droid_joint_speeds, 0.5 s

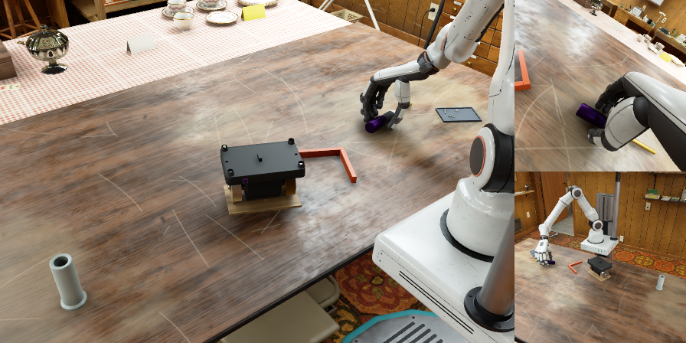R joints 41 25 114 48 49 -111, 542 -218 25, -3 19 -98, 98 22 1, 52, tips 21 29 177, 30 103 178, 6 103 178, -18 104 172, -39 106 155. Torso joints 428. Camera -271 785 766, 66 -46 -60, -58 -82 0

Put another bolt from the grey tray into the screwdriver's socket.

[0.00, -0.07, 0.00, -0.08, 0.04, 0.08, 0.62, 0.000, 0.000, 0.000, 0.000, 0.000, 0.000, 0.000, 0.000, 0.000, 0.000, 0.000, 0.000, 0.000, 0.000, 0.000, 0.000]
